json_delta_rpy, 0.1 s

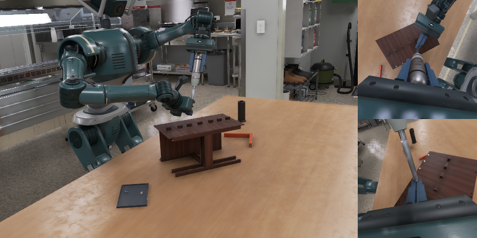R 469 -73 200, 1 82 -58, 100 -1 0, 1. L 468 7 357, 0 -40 -92, -97 -21 9, 34. Base. Camera 1140 -1267 595, -49 82 -29, 86 50 -5

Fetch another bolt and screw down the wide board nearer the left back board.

{"right": {"grip": 0.00}, "left": {"rotation": {"roll": 0.4, "pitch": 3.7, "yaw": 9.1}, "grip": 0.00}}
